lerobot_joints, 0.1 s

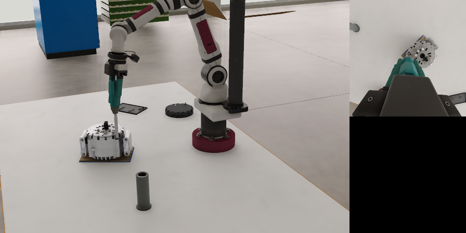R joints 3 11 106 -13 63 -42, 387 -7 996, 15 6 -99, 32 -95 -1, 31. Camera 748 1583 1561, -32 -87 -36, -93 36 -2
{"j1.pos": 3.4, "j2.pos": 11.3, "j3.pos": 106.1, "j4.pos": -12.6, "j5.pos": 63.3, "j6.pos": -41.7, "grip.pos": 39}

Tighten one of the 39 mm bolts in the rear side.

{"j1.pos": 3.3, "j2.pos": 11.6, "j3.pos": 106.6, "j4.pos": -12.4, "j5.pos": 62.3, "j6.pos": -41.4, "grip.pos": 0}
